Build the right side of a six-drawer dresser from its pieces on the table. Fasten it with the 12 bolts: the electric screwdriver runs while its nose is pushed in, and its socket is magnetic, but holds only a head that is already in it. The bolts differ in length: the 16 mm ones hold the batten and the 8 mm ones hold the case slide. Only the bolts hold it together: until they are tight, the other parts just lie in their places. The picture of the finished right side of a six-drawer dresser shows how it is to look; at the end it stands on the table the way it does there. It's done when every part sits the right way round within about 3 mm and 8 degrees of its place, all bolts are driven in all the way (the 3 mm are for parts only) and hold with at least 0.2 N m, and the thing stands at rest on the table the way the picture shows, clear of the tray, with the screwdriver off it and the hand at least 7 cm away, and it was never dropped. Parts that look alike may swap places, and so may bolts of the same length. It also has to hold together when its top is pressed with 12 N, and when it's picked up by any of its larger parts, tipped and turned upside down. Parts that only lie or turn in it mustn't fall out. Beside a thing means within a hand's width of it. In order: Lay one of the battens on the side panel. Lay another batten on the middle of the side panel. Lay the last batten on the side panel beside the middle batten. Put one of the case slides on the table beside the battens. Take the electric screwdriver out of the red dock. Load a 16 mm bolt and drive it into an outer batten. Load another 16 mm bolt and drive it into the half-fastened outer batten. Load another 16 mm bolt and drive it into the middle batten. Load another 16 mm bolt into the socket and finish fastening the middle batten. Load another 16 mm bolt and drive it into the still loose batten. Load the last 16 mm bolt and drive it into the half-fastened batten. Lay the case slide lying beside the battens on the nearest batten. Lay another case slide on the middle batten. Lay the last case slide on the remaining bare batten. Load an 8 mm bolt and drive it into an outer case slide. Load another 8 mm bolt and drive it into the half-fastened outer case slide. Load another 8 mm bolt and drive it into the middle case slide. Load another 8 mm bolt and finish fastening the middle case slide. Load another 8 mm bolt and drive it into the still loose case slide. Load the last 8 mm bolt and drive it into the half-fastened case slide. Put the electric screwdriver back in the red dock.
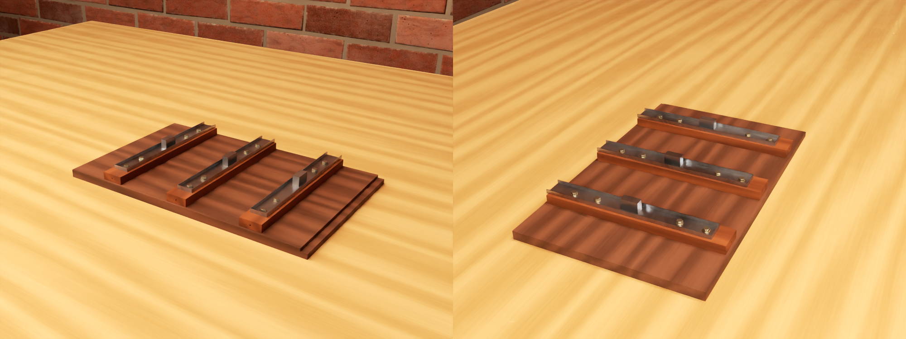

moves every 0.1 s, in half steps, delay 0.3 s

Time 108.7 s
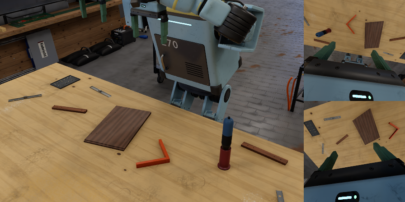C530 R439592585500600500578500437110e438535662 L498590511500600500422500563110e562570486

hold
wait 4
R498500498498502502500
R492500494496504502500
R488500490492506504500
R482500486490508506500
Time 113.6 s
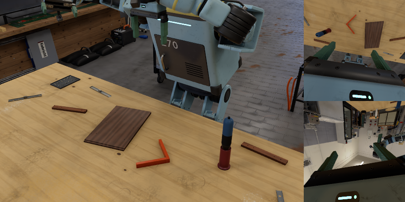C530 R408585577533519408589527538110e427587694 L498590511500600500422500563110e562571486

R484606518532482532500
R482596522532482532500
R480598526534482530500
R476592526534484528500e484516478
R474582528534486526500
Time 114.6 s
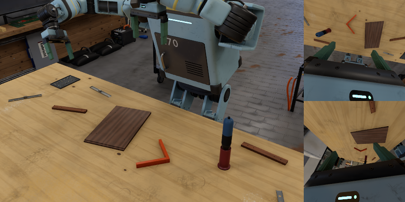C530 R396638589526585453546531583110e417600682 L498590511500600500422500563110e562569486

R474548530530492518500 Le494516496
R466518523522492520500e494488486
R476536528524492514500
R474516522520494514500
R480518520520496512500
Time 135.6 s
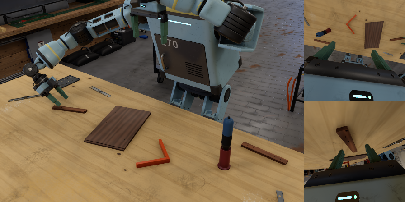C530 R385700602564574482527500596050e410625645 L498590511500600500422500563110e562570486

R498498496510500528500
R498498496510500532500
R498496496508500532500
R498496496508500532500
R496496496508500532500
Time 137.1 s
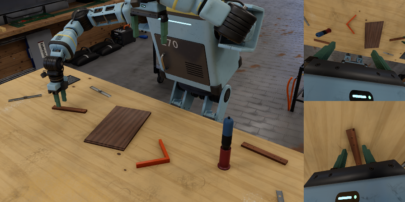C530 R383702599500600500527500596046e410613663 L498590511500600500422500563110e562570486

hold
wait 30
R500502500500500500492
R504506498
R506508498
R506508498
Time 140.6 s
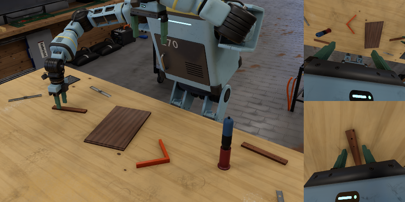C530 R383703599500600500527500596046e410614663 L498590511500600500422500563110e562570486

R506508500
R504510500
R504510500
R504508500
R502508500
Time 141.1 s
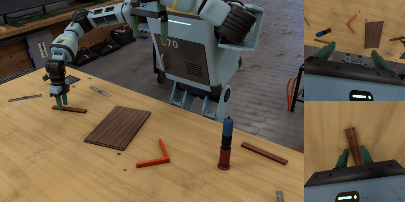C530 R385705599500600500527500596038e411614662 L498590511500600500422500563110e562570486

R500508500
R500506500
R500506498
hold
R500504500
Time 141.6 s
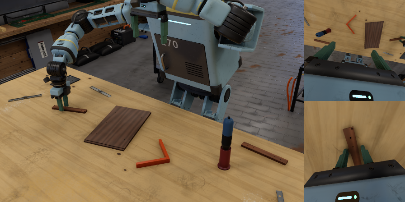C530 R385708599500600500527500596038e411615661 L498590511500600500422500563110e562570486

R500504502
R500504500
R500506500
R500500500
hold
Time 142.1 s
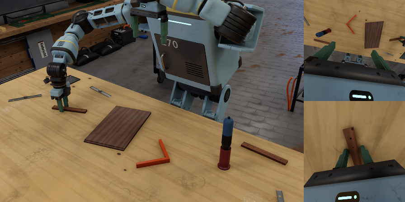C530 R385709599500600500527500596038e411616661 L498590511500600500422500563110e562570486

hold
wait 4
R500496500
R500494500500500500462
hold
hold
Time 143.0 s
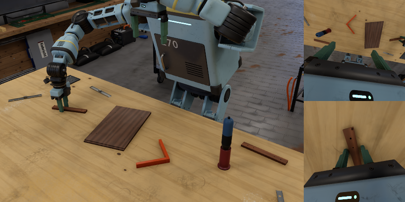C530 R385709599500600500527500596038e411616661 L498590511500600500422500563110e562570486

hold
R500498498
R502492498
R502486500
R498476502
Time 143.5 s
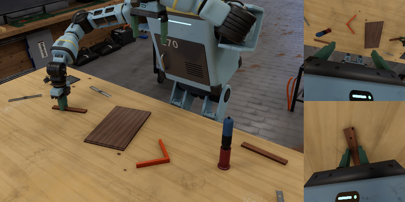C530 R385708599500600500527500596025e411616661 L498590511500600500422500563110e562570486

R498472502
R498482500
R500496500
hold
hold
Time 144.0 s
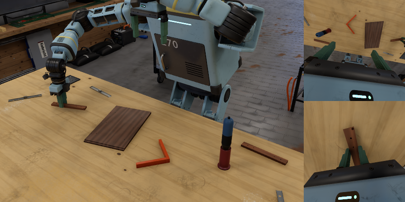C530 R385703599500600500527500596025e411613663 L498590511500600500422500563110e562570486

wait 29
L500500500500500500460
R502492500 L500502500500504502460
R502482498500500498500 L498506498502508504460e510500498
R510472490496500494500 L494512496506516508470e522496494
R520462476492500490500 L492516496508528514500e536494493
R538464467488498484500 L492528496510536518500e540506489
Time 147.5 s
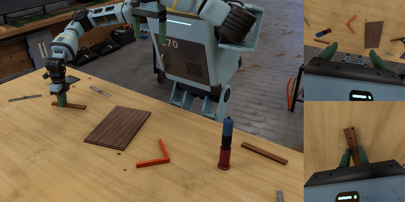C530 R385702599500600500527500596025e411612663 L498591511499600500424499564083e563571485

R545446449480498480500 L488514498510542526500e546502491
R565470451480498472500 L488538494512544524500
R563462441476498470500 L488526494508546528500
R563460441476498470500 L488526496506546530500
R563456439476498470500 L488526498504544530500
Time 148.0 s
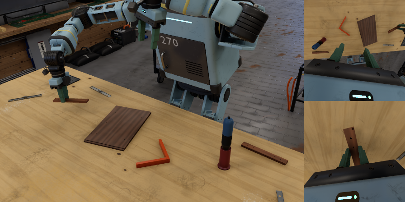C530 R393692591511599491527506596025e411610664 L496595510487599510444484582060e571571483

R563456437476498470500 L486526498504544532500
R561460441476498470500 L486526496502542534500
R561460443474498472500 L486526494500540534500
R563454441474498472500 L488526494497540536500
R561454441476498472500 L488526494495538538500
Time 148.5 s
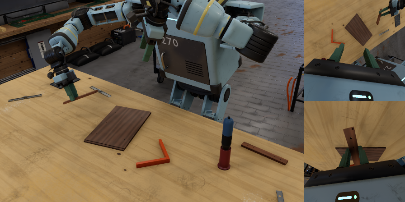C530 R411680573540586468529521593025e410612661 L492604509466590527495469595060e580588478

R559454441476498470500 L488526494493536538500
R559456441474498470500 L490524496491536538500
R557456441474500472500e496524476 L490524496491534540500
R557456441474500472500 L490524494491532542500e526556502
R557456443476498472500 L490524492489532544500
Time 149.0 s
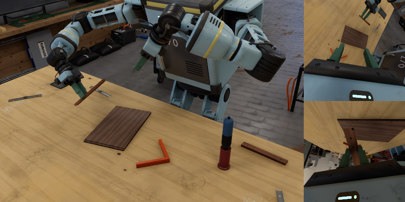C530 R426669558559565453534533588025e410616657 L488610508450577539535477591060e585600478

R555450443474500472500 L488516492485530546500
R555458447476500472500 L488528494487526544500
R555456445474500472500 L488524494485524544500
R559456443474500472500 L490522494483522546500
R559456443474500472500 L488522500485520542500
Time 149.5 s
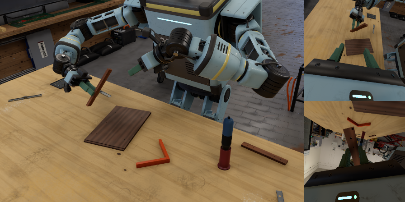C530 R441657542573535441543543579025e411624649 L486616506436558550565505576060e591615479

R557454445474500472500 L482522506487516536500
R553454447476500472500 L474518512492510524500e488530510
R553454449476500472500 L470518518496506514500
R549460453476502474500 L474512516498502506500
R547466457478502476500 L482510514
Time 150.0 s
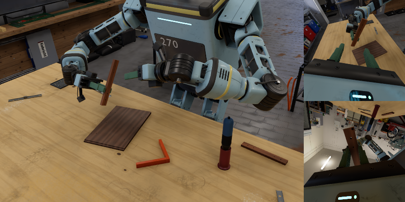C530 R458643525578496438556548567025e418640634 L481623506427537558569543559060e592630484

R536472467484500480500 L490504508
R524480478490500488500
R512488488494502494500
hold
hold
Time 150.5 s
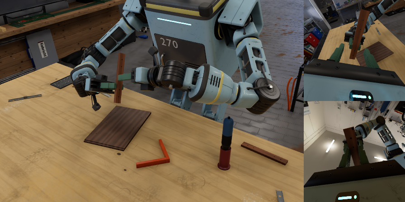C530 R470634513574469441566547558025e428651622 L476626509427534559568546557060e589632485

hold
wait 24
L500502502500500500480
L498502504
L494500510
L490498516
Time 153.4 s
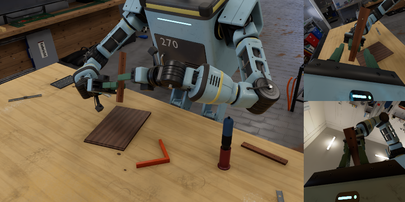C530 R470633512573466441568547557025e429652622 L476626509427534559568546557060e589632485

L486500520
L484502522
L484504520
L486504516
L488504512
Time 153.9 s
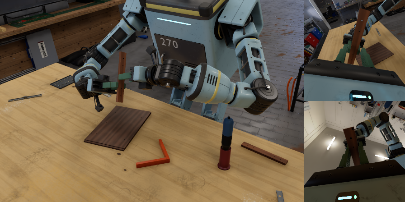C530 R470633512573466441568547557025e429652622 L474626512427534559568546557040e587633485

L492502508
L494502504
hold
hold
L500500500500500500460
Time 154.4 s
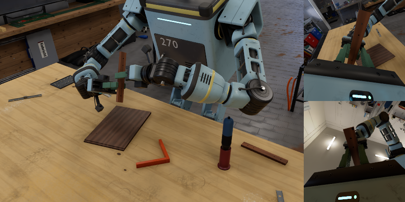C530 R470633512573466441568547557025e429652622 L470627517427534559568546557040e583634485

hold
hold
hold
hold
hold
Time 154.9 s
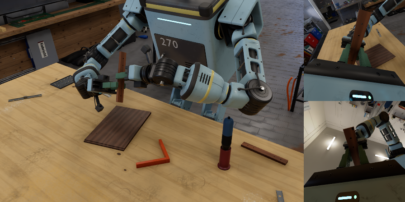C530 R470633512573466441568547557025e428652622 L470627517427535559568546557025e583634485

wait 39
R502500500500498500516
hold
R498500500
hold
hold
R496502502
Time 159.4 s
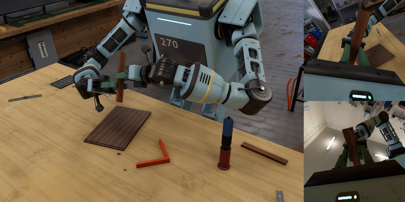C530 R471633512573466441567547557041e429652621 L470627517427534559568546557024e583634485

R488504508
R478508516
R470512524
R462518529502500502500
R458522533508500506500 L500504502
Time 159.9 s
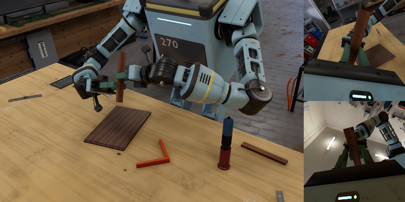C530 R469633513573466441567547557041e428652622 L470627517427534559568546557024e583634485

R462526533516500510500 L500510508500498496500
R468526532522498514460 L498520516498496488500e500488494
R474526528528498516500 L498536528496494480500
R478524524530498518500 L497550538496492472500
R478526522532498520500 L497562546496490466500
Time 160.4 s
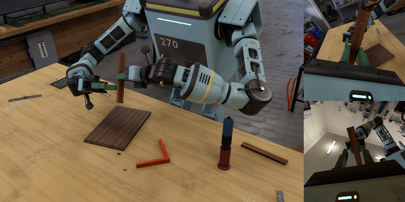C530 R458640523575478438564545562035e422646633 L470629519428538558569544558024e583633485

R480526524534498520500 L497566548495488462500
R478526524534500520500 L499570550495488462500
R476526524532502520500 L499566552495486462500
R476526526532502520500 L499568554493484462500
R476524526534504520500 L497566554491484464500
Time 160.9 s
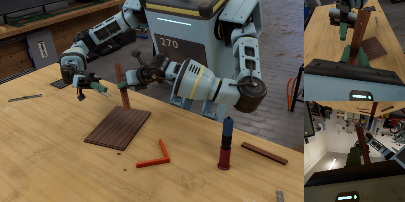C530 R452647529577511437556534575000e413632640 L469646531438561549574524563024e576630484

R476526526534504520500 L499566554491482464500e434496515
R476526526532504522500 L499564552491480464500
R476526526532506522500 L499564552489480466500
R474524528532506522500 L499562554489480466500
R474524528532506522500 L501566552487480466500
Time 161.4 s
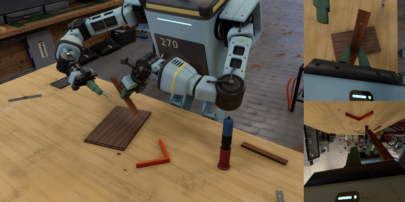C530 R445654536570544443554520582000e408618644 L469664546457584534567505574024e559630489

R474522528530508522500 L501566552486480468500
R474524528530510522500 L501564550484478470500
R474524528530510522500 L499562548484478472500
R474524530530510522500 L499564548484478472500
R474522530528510522500 L501560542484480476500
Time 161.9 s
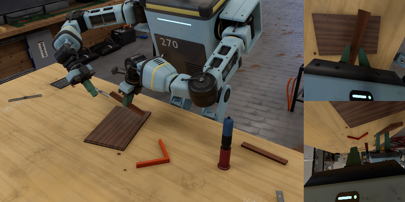C530 R438661544554571455558507581000e407609645 L470682560480597515552497585024e540633502

R472520530528510524500 L502552534486486482500
R472520530528512524500e498474484 L502544526492490488500
R472522530528512526500 L500530512496494494500
R472522530526512526500 L500518504
R474520530526512526500 L498508500
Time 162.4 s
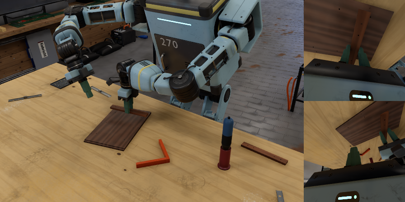C530 R431667552532591473566499575000e406603643 L470698570499600501537500593024e528638518

R474518530526512526500
R474516526522512524500
R478514522518510520500
R484508516512506514500
R492504510508504508500
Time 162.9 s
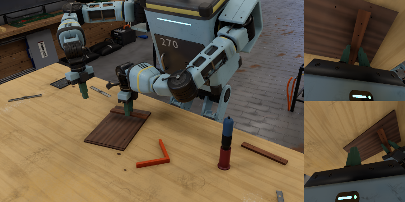C530 R423672560508599493574499567000e406599638 L470700570500600500536500593024e527639519

hold
hold
R498500500
hold
hold
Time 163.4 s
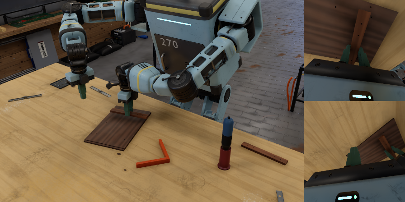C530 R421673563501600500577500564000e406599636 L470700570500600500536500593024e527639519

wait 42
L500502504
L498504506
L496506512
L494508516
L492512520
L490514524e486500524
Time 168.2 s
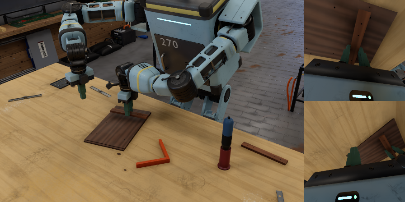C530 R421673563501600500577500564000e406599636 L469701572500600500536500593024e527639521

L492514520498500500500
L494512514
L496510508
L498506504
L500504502
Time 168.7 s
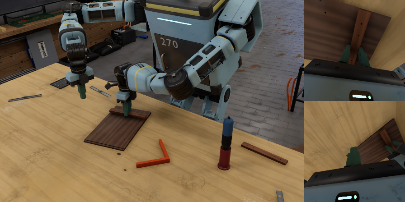C530 R421673563501600500577500564000e406599636 L467704577500600499536501593024e524640526

L500504502
hold
hold
hold
hold
hold
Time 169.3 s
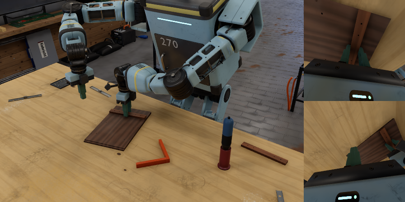C530 R421673563501600500577500564000e406599636 L467705578500600499536501593024e524640527

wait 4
L500502502
hold
L500502500
hold
L498502500
L498502502
hold
L502502504
hold
L504502502
L504502498
hold
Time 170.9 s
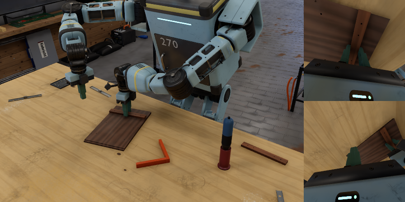C530 R421673563501600500577500564000e406599636 L467705578500600499536501593024e524640528

L500502494
L498502496
L496502496
L496502498
L498502500
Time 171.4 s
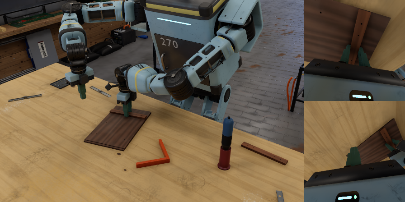C530 R421673563501600500577500564000e406599636 L468706578500600500536500593024e524641527

hold
hold
hold
hold
hold
Le534564532
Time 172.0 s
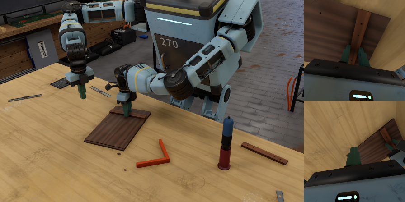C530 R421673563501600500577500564000e406599636 L467706578500600499536501593024e524641527

hold
hold
hold
hold
hold
hold
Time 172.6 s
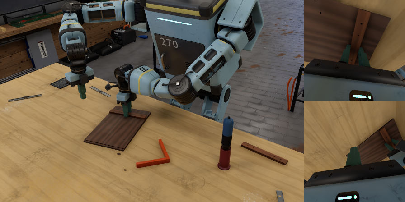C530 R421673563501600500577500564000e406599636 L467706578500600499536501593024e528649531

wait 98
L500502500500500500514
L500502500500500500513
hold
hold
L500498500
L500496500
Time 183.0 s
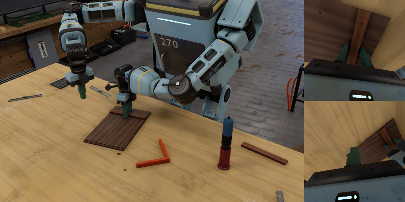C530 R421673563501600500577500564000e406599636 L467706578500600499536501593037e528649531

L500490500
L500476500
L502462498500500502500
L510454490500508500500
L520452482500516496500
L534462467500530492500
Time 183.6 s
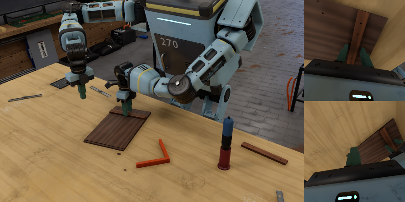C530 R421673563501600500577500564000e406599636 L467702578500600499536501593037e528648531

L549478453498542490526
L561492443498552486500
L569500439498558484500
L571504437500560484500
L575504437502562482500e537464435
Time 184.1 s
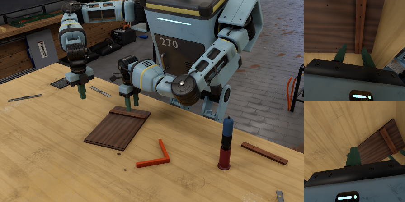C530 R421673563501600500577500564000e406599636 L478693567506600498564498577060e532643518

L579502441502560480500e533450432
L581502445504558480500
L585504449506560480500
L585502449508560480500
L589502451510558480500
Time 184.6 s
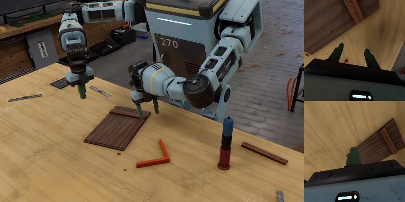C530 R421673563501600500577500564000e406599636 L499693551519598492594484530063e543635501

L587500453510556480500e551472461
L589502457512558478500
L587502459514556478500
L589502463514554478500
L591502465514554476500
